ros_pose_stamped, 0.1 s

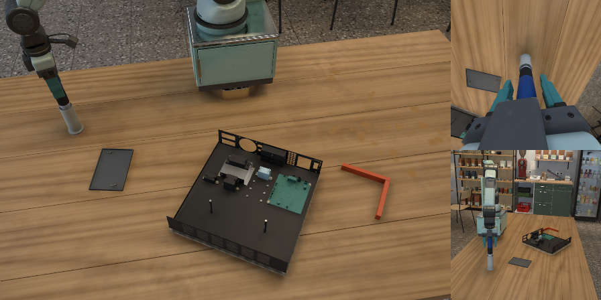R 140 -521 178, -1 1 -100, -96 -27 1, 58. Camera 1050 -164 892, -64 8 -76, 15 99 -2
pose: {position: {x: 0.1399, y: -0.5210, z: 0.1778}, orientation: {x: -0.797, y: 0.604, z: 0.006, w: 0.002}}
gripper: {position: 0.0582}

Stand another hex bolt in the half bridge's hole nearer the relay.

pose: {position: {x: 0.1399, y: -0.5211, z: 0.1968}, orientation: {x: -0.797, y: 0.604, z: 0.006, w: 0.002}}
